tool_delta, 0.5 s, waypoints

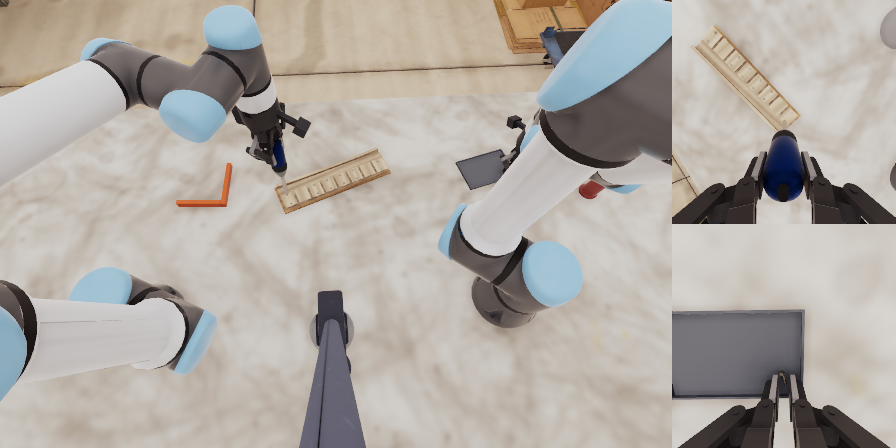R 491 813 538, 0 100 0, 95 0 30, 10. L -135 614 454, 5 100 0, -34 1 -94, 36. Camera 841, 0 91 41, 100 0 0

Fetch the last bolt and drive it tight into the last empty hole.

R499500502501500499500 L501500504500500500490
